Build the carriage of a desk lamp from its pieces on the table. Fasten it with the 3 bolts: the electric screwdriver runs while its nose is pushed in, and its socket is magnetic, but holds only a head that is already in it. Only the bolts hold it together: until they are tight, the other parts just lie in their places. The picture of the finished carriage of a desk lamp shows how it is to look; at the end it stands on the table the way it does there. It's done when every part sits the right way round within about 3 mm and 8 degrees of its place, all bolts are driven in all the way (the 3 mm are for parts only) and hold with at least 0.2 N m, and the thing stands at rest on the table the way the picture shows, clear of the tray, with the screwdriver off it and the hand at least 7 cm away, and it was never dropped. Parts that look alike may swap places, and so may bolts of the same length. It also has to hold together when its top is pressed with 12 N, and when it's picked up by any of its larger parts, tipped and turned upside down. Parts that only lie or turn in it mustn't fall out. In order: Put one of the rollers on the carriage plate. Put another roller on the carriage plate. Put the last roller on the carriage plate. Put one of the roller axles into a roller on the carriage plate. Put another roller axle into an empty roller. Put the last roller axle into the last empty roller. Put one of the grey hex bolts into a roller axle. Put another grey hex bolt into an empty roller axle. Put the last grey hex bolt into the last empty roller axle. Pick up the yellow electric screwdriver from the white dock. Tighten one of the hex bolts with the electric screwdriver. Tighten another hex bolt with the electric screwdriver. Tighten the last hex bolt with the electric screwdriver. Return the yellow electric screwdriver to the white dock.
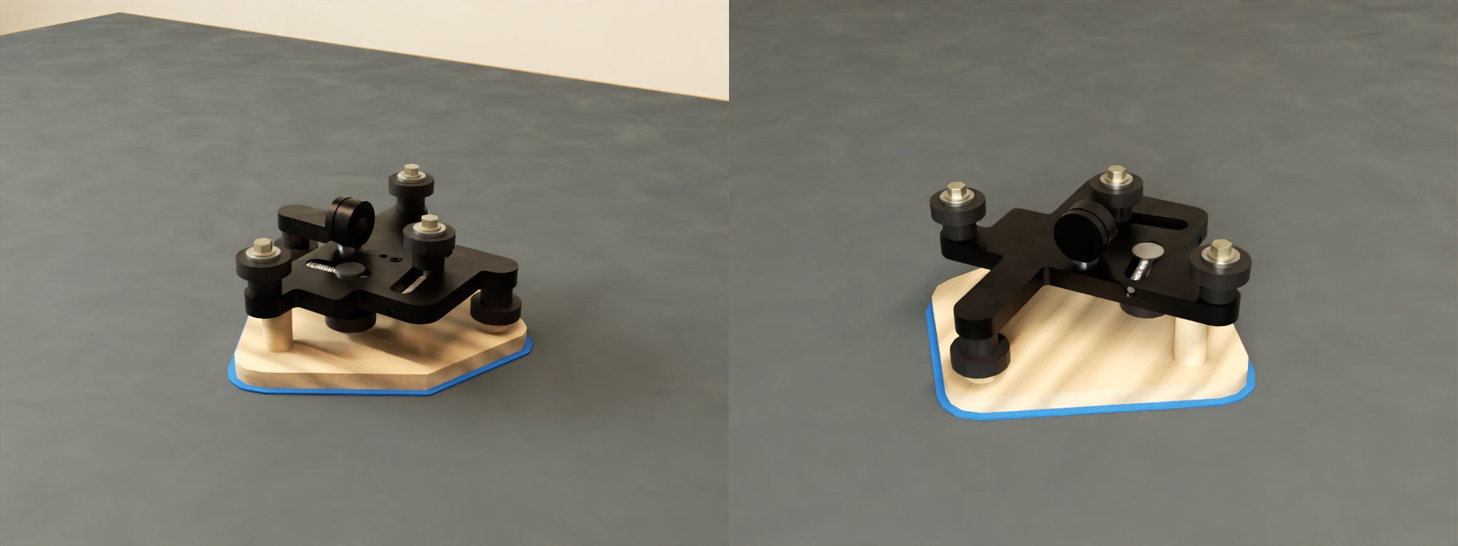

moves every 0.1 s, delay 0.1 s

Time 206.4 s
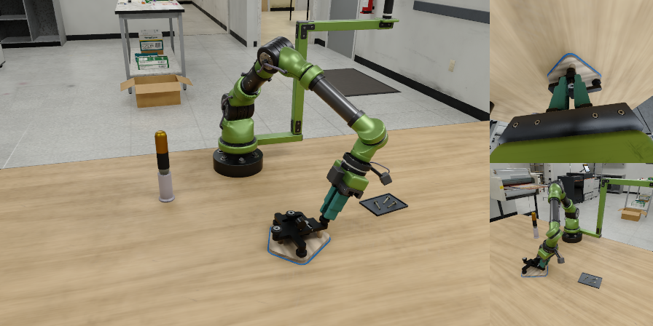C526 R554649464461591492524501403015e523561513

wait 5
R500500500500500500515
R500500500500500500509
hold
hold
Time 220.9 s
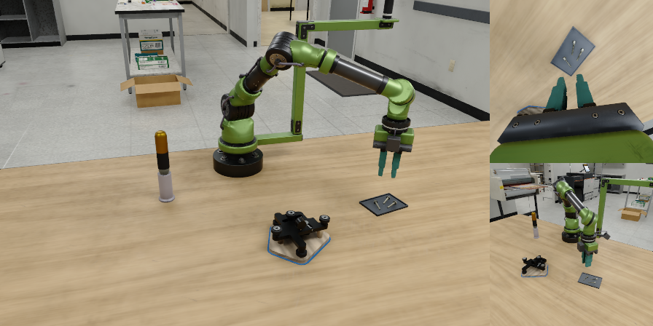C526 R600638498500600501595500469022e528559518

R500502502506478499500
R499502503507476500500
R499503504508474501500
R500502503508473501500
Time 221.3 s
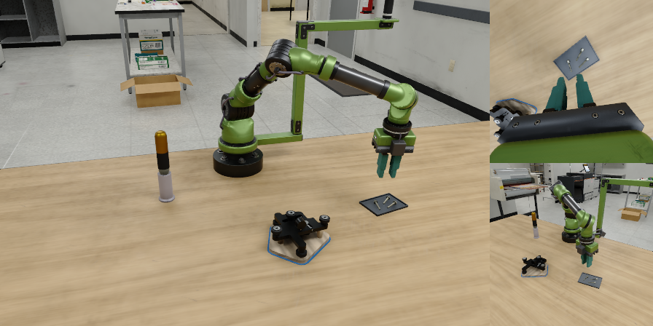C526 R600639499499599512600500505022e527563513

R500502503508474502500
R499502503508474503500
R499502503507473503500
R499502503507473504500
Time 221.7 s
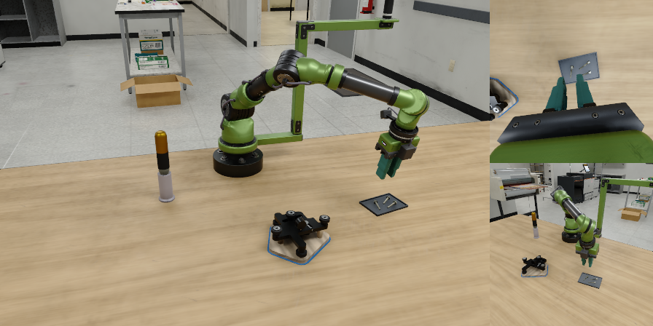C526 R600640500489597522590500545022e532569511

R499502503506473505500
R499501503506473505500
R499501503505473506500
R500502503504473507500
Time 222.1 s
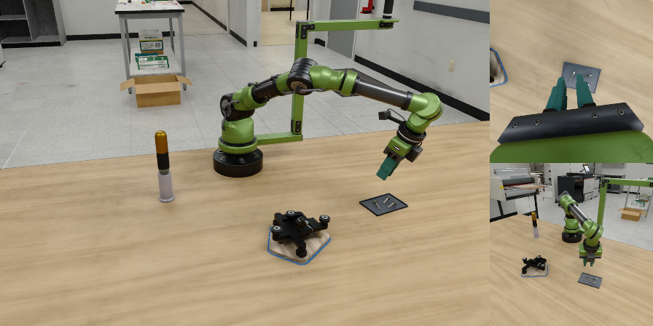C526 R599640501474594524568500573022e541574514

R500501503504473507500
R499501502503473507500
R500502502502473508500
R500502502502473508500
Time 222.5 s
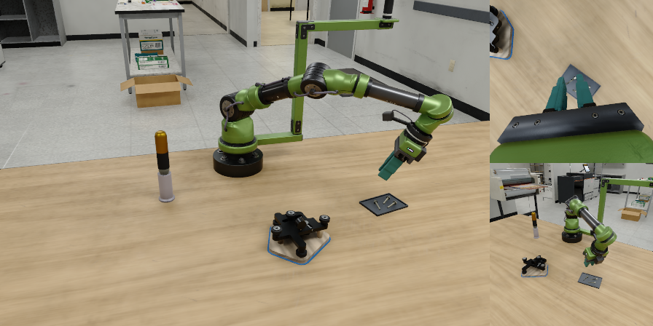C526 R599641503454588513528500596022e551579520

R500502503501473508500
R500503503500473508500e510501513
R500503503499473508500
R499503502498473508500
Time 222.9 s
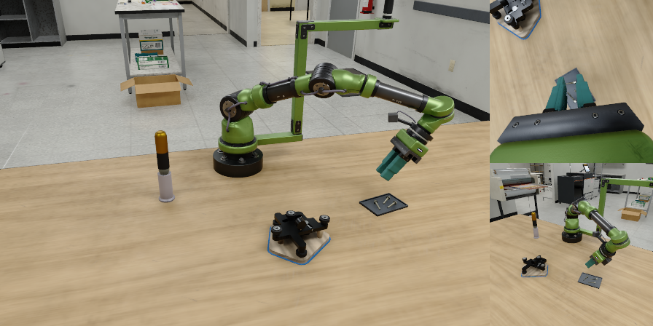C526 R599642504443582496492500600022e558581527

R500504502497473508500
R500505503496474508500
R499505503496474507500
R499506503496474506500e495488504
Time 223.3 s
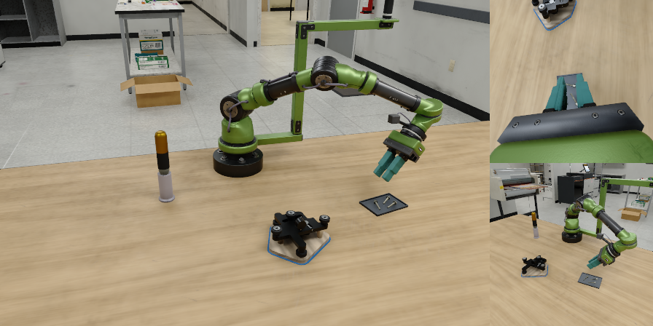C526 R599644505442573464448500585022e559577533

R499507503495474506500
R499508503494474505500
R499510504493473504500
R498511503493473504500e494491501
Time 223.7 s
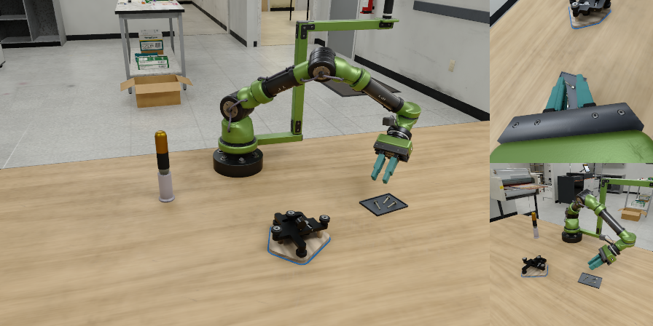C526 R598647506454566440421500562022e557572535

R499511502493474504500
R499511501493475503500
R500510502493476502500
R500510503494478501500
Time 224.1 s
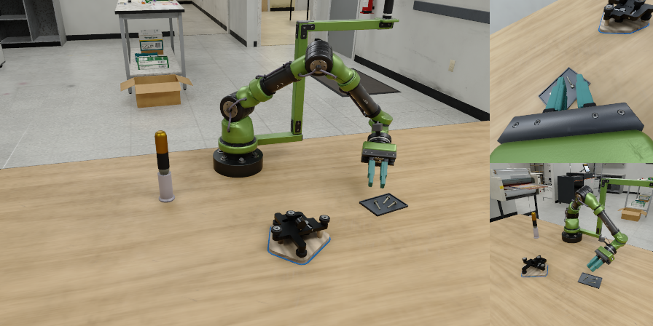C526 R598652507483554418402500520022e555568536

R499509503495481500500
R499507501496485500500e498499498
R500504501497491500500
R500503501498495500500
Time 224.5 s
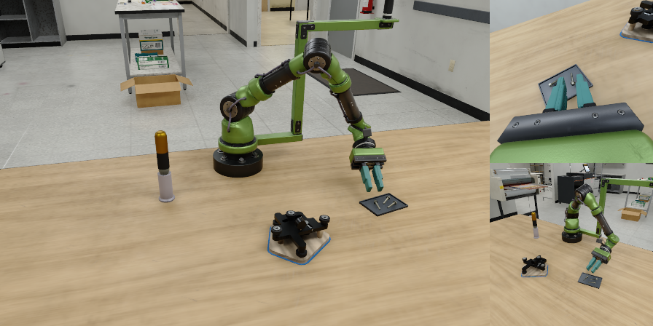C526 R598656508506548412400500494022e553566536

hold
hold
R500500500500500500500
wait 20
R500500499500500500495
hold
R500501498
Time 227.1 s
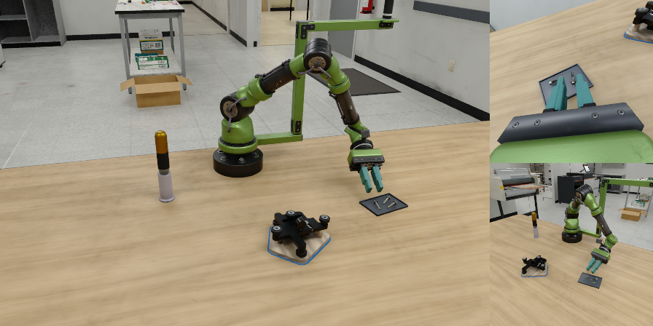C526 R598656508509547412400500490022e553566537

R500502497500500500505
R499502497
R500502497
R501502497
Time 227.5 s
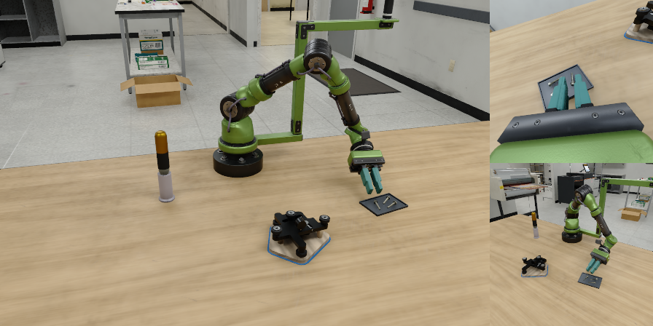C526 R598657507509547412400500490017e554566536

R501503496
R501503495
R501503495
R500503496
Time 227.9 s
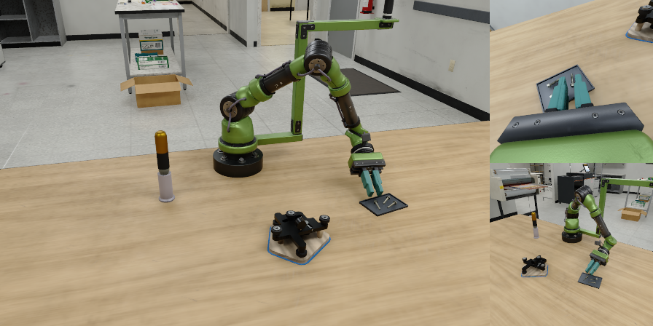C526 R598658505509547412400500490017e554567535

R500503496
R500503496
R500504496
R500504496
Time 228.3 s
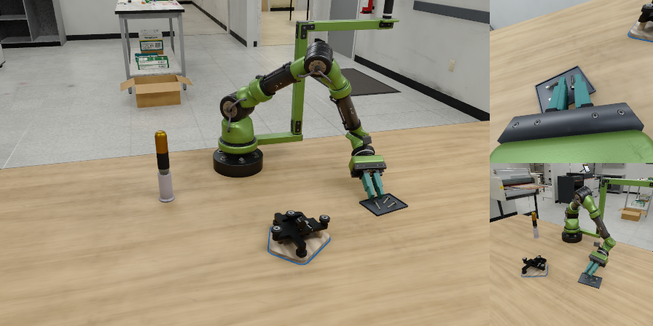C526 R598659503509547412400500490017e554568534

R500505497
R501505499
R501505500
R500505501
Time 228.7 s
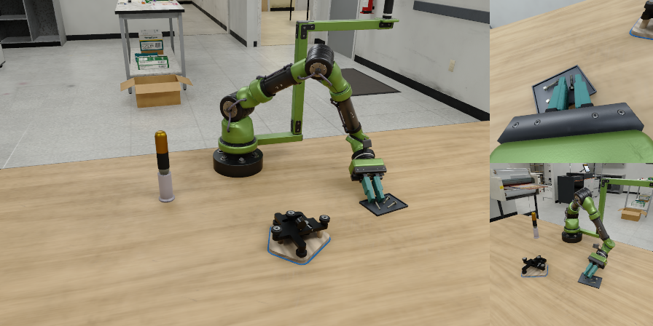C526 R598662502509547412400500490017e555570534

R500505501
R500500500500500500500
R499500500
hold
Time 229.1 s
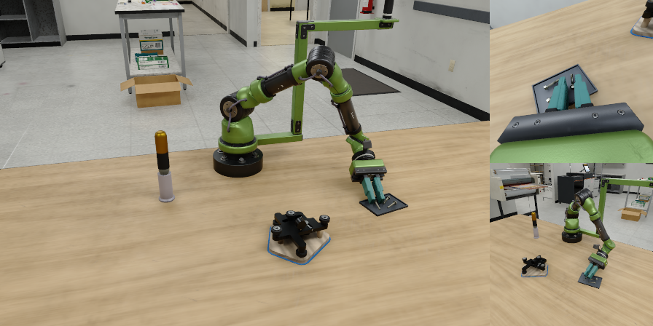C526 R598662502509546412400500490017e556570534

hold
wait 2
R500500500501500500483
hold
hold
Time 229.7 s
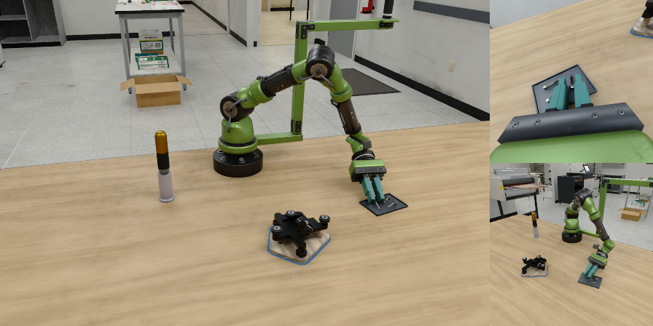C526 R598662502509546412400500490017e555570534

hold
hold
hold
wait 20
R500498500
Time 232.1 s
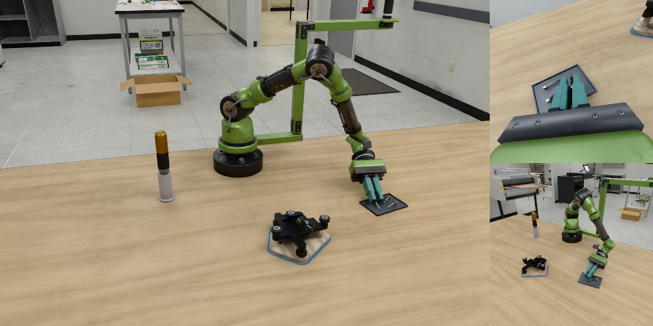C526 R598662502509547412400500490011e555570534

R499494500
R497487499501500500500
R491479496504502500500
R483475490509504501500
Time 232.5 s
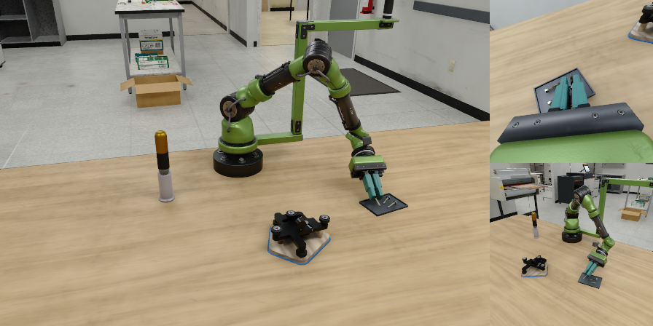C526 R598659502509547412400501490011e553567534

R474475484515506501500
R467477480519509501500e446470484
R464479478521510500500
R461482479523510499500
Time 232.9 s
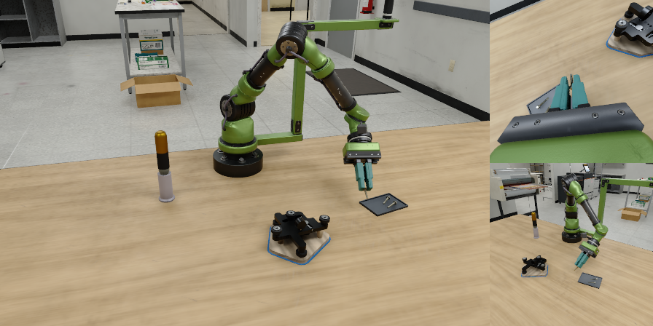C526 R587648496500565424400500500011e534554529

R459485480524511498500
R459488481524511497500
R460491482525511496500e456496493
R461494481525512495500
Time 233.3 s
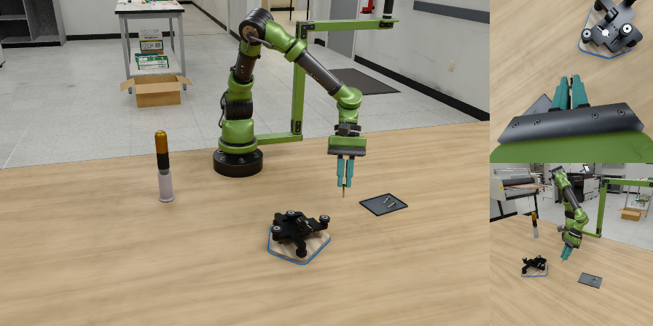C526 R567641486493590457402501518011e511546528

R460497481525512494500
R460499481524511493500
R461500480524510492500
R463501481522510491500
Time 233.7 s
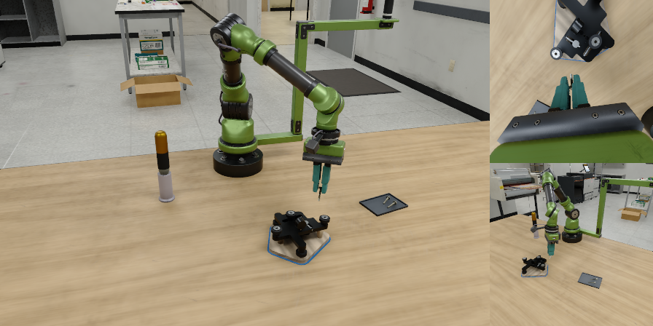C526 R550639477499600495406501535011e494548522

R466502482520510491500e468523480
R470502484518508492500
R476501488514507493500
R483501492510505494500
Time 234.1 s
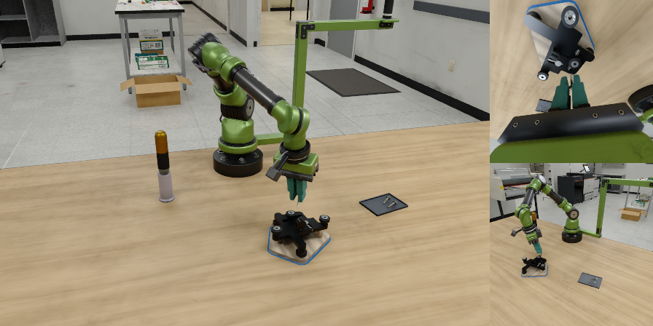C526 R537640471512597521412501547011e480558513

R489500494506503496500
R494501496503502499500
R498503498501501500500
R500505500
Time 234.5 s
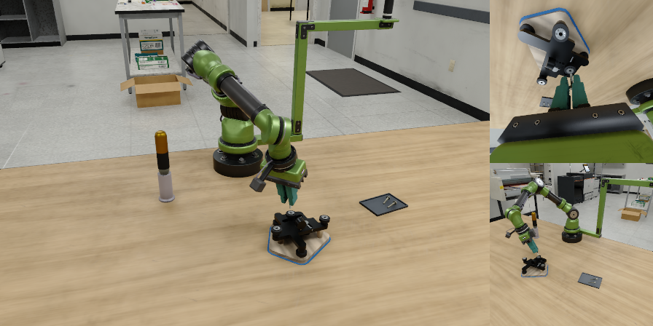C526 R531640468520593531415501552011e476562510

R500505500
R500504500
hold
hold
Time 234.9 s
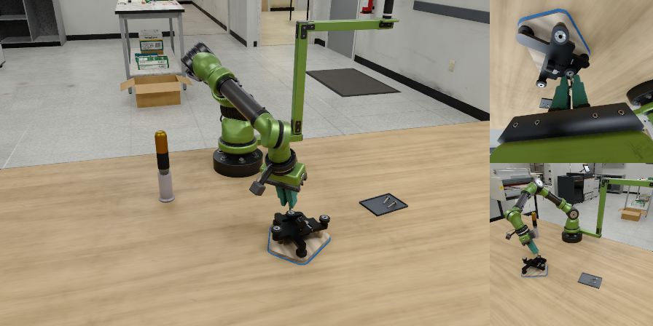C526 R531642468520593531415501552011e476563510

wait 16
R501500500501500501500
R502500500501500502500
hold
hold
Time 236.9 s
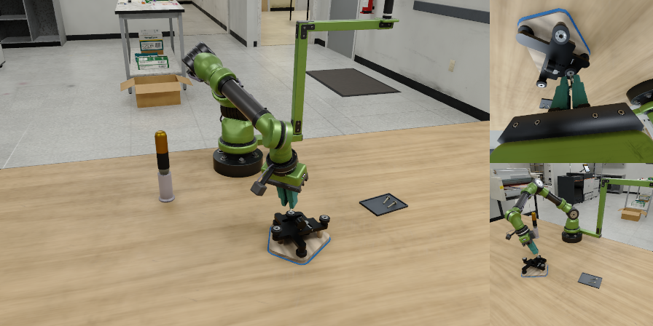C526 R532642468519593531415499552011e477563509

hold
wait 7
R501500500501500500500
hold
hold
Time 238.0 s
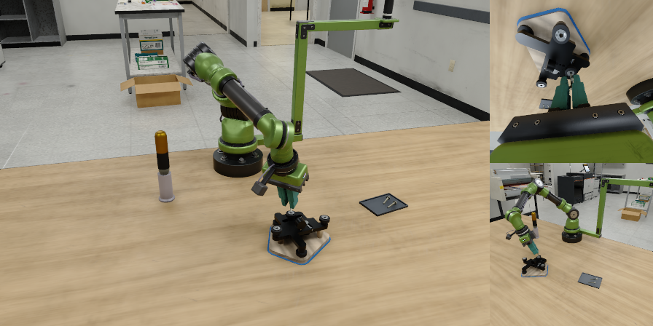C526 R532642468518593532415499552011e477564509

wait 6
R500501500
R500502500
R500503500
R500503500
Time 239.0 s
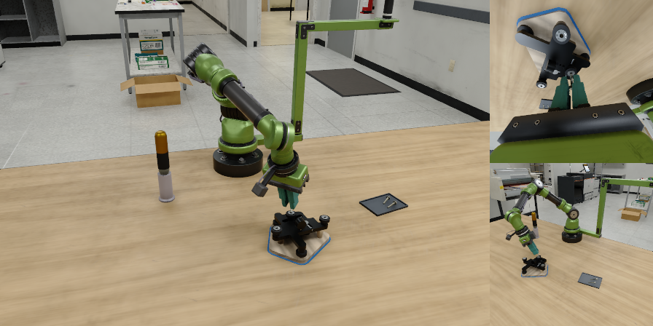C526 R532642468518593532415499552011e477564508

R500503500
R500503500
R501504501
R501505501
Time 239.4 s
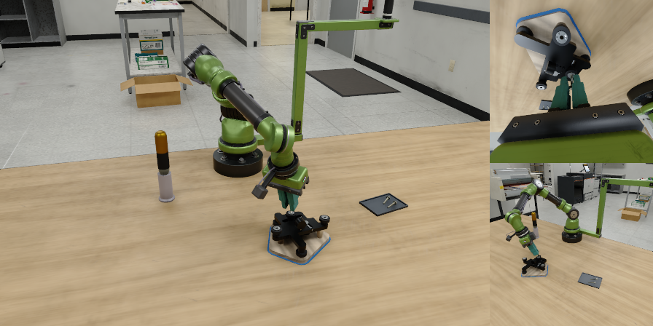C526 R532644468518593532415499552011e477564508

R500505500
R499504500
R500504500
R500505500
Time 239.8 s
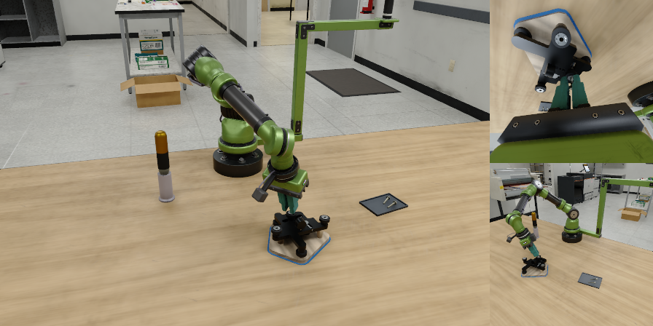C526 R532646468518593532415499552011e477565507

R500505500
R500504500
R500504499
R500504500
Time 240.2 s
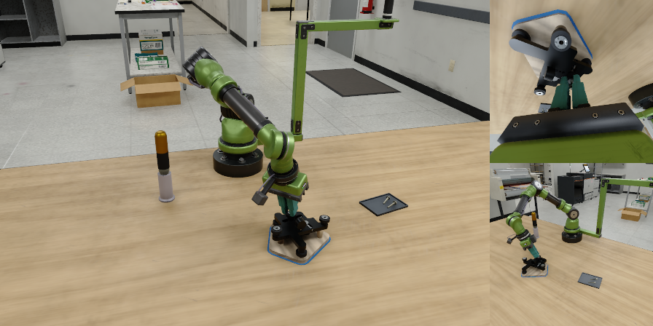C526 R532648468518593532415499552011e477566507

R500503500
hold
hold
hold
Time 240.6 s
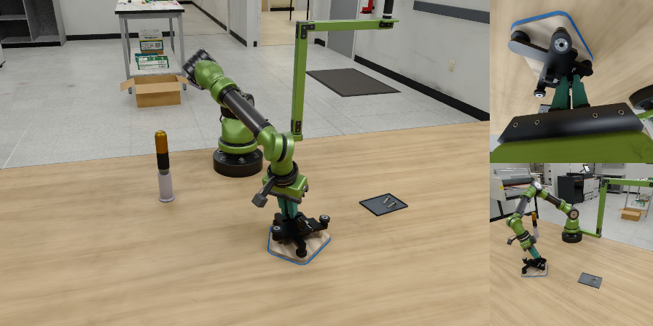C526 R532649468518593532415499552011e477567506

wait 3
R499500500500500499500
R499500500500500498500
hold
hold
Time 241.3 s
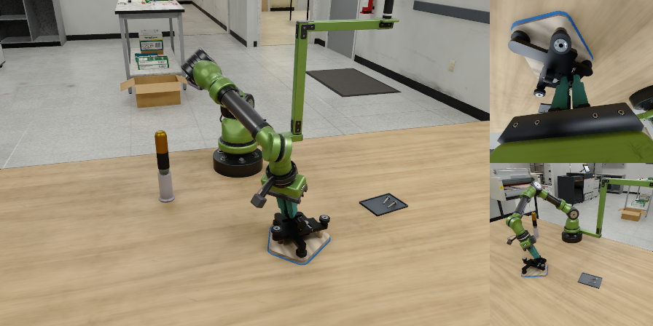C526 R532649468520593532415500552011e476567507

hold
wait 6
R499500500499500500500
hold
hold
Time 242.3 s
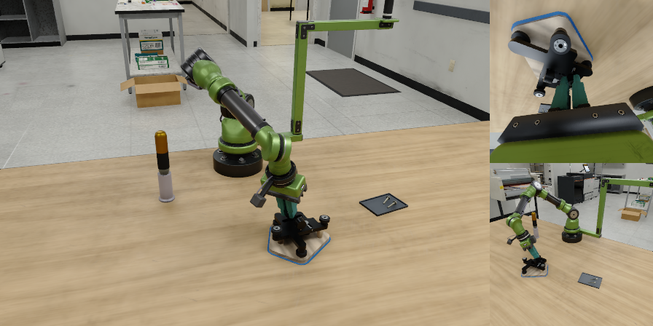C526 R532649468520593532415500552011e476567507

hold
hold
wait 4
R500501499
hold
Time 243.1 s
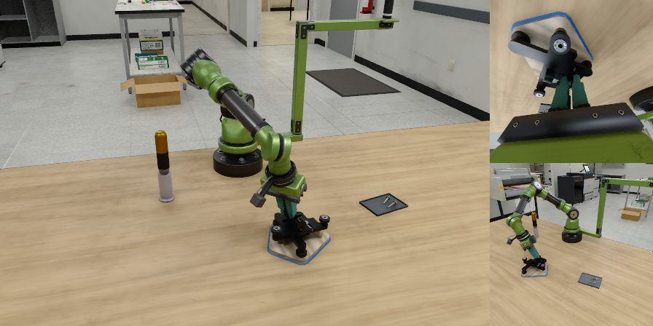C526 R532649468520593531415501552011e476566507

hold
R500501500500500500515
R500501500500500500509
hold
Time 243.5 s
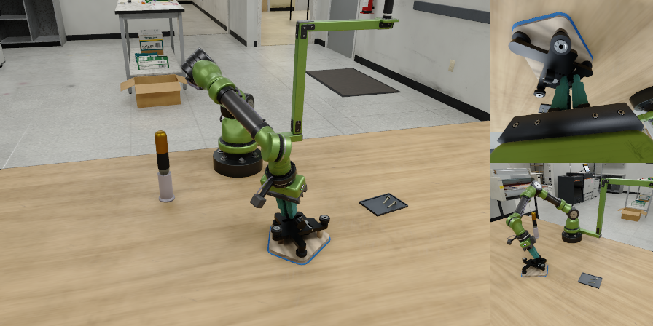C526 R532649467520593531415501552011e476567507

hold
R500500500
hold
hold
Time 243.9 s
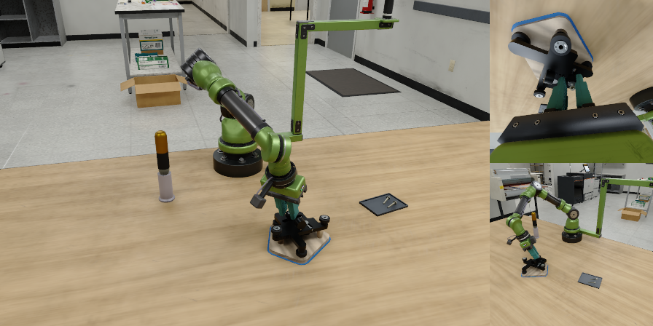C526 R532649467520593532415500552020e476567507

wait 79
R500496500
R501491501500500500505
R507486504497500502500
R515483508493501504500
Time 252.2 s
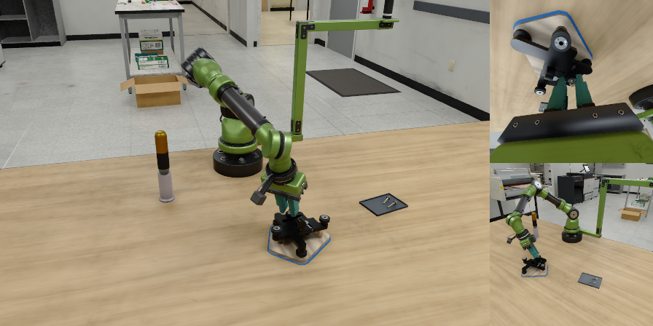C526 R532647468520593531415501552020e476566507

R526487514489501507500
R535493519485502510500
R539496522483502511497e533476518
R539497522482502511500
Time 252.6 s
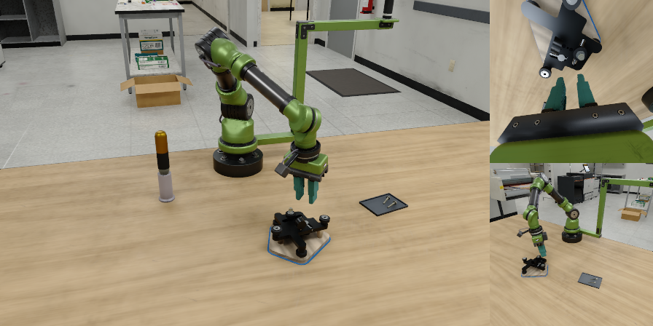C526 R545642475508599512416500554025e485556514

R540499522483502511500
R541501522483502512500
R540502522483502512500
R540503523483502511500
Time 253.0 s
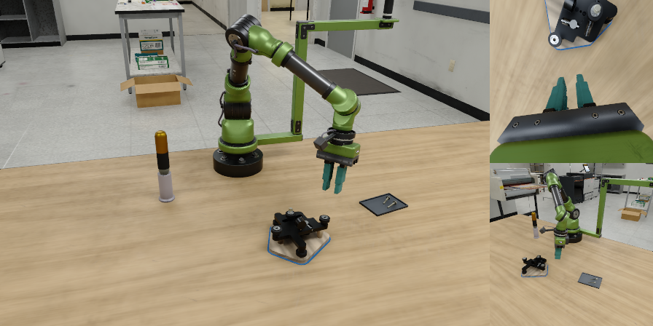C526 R563642484489598485417499556022e503549521

R541504522483502511500
R541506521484502511500e554518504
R541508521485501511500
R540509522485501510500
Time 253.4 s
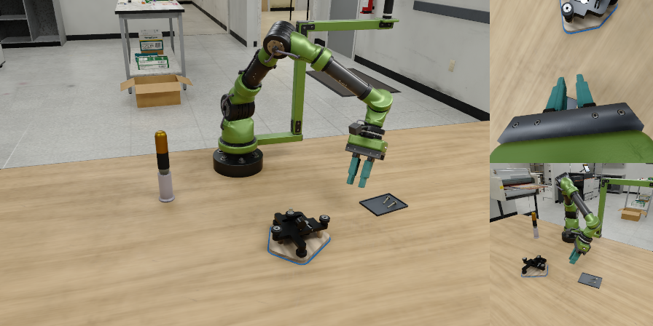C526 R580644494472588462419500559022e527553524

R539511522486501510500
R538514522487501510500
R536515522487501509500
R533515522488501508500
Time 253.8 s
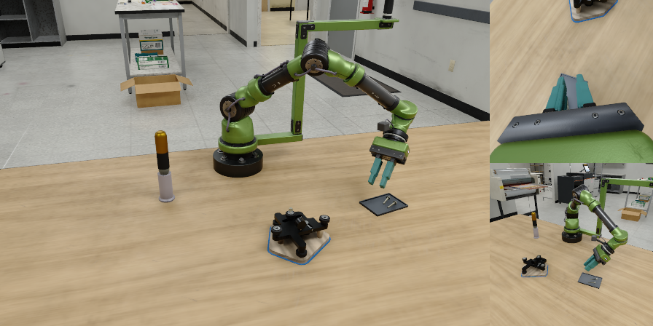C526 R598649503458572445420500561022e552567532

R528514520491500507500
R523512516493500506500e525536522
R517508511495500504500
R510505507497500502500
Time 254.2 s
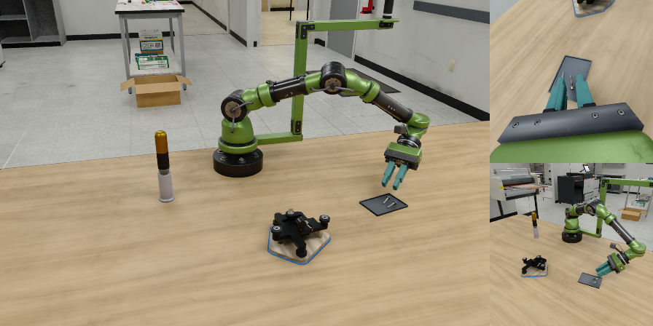C526 R608654511451560437421500561022e567584545

R505502503498500501500e504508503
hold
R500500500
hold
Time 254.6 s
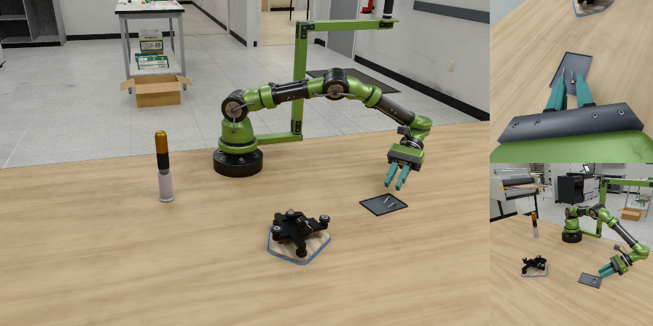C526 R611656513450557435421500562022e570589548

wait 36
R500500500500499500500
hold
Re499500496
hold
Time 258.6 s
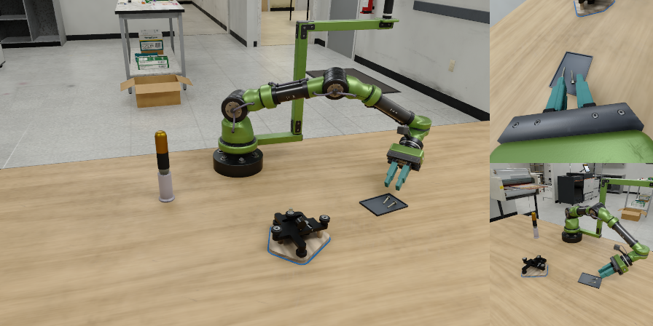C526 R611656513450557435421500561022e570588548

R500500500
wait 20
R500500500500500500495
hold
R499501500
R498502499500500500505e499501494
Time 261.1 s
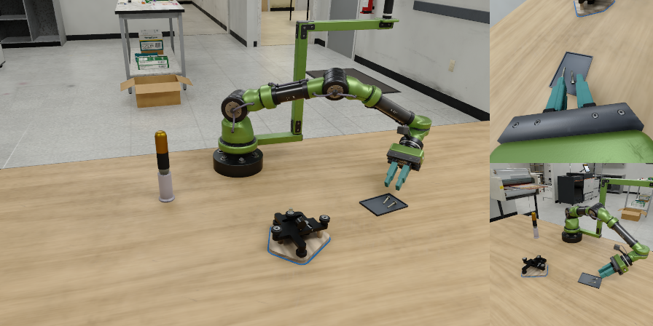C526 R611656513450557435421500561022e570589547

R498502498
R498503498
R498503497
R498503497
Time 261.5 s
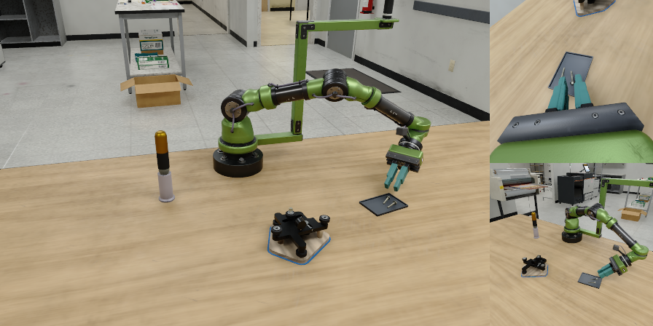C526 R610657512450557435421500561017e569589545

R498503497
R498503497
R498504497
R498504497
